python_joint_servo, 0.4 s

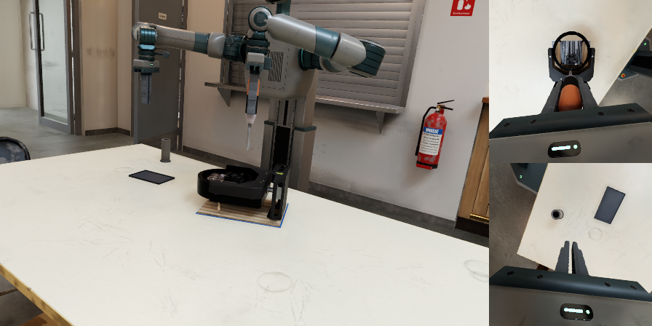R joints 100 60 -101 118 -87 86 -53, 522 -330 267, 0 0 -100, 94 34 0, 7. L joints 87 46 -74 99 -90 103 -5, 624 286 325, 0 -1 -100, -84 -54 0, 35. Torso joints 759. Base. Camera 1600 985 475, -78 -57 -26, -60 79 8
right.servo_j([1.746, 1.055, -1.759, 2.061, -1.515, 1.500, -0.921])
right.gripper.move(0.007)
left.servo_j([1.520, 0.800, -1.297, 1.720, -1.575, 1.805, -0.080])
left.gripper.move(0.035)
torso.move(0.759)
base.move(0.000, 0.000, 0.000)

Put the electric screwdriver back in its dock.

right.servo_j([1.748, 1.044, -1.758, 2.064, -1.513, 1.502, -0.907])
right.gripper.move(0.009)
left.servo_j([1.519, 0.810, -1.295, 1.718, -1.575, 1.803, -0.091])
left.gripper.move(0.025)
base.move(-0.001, -0.085, 0.003)
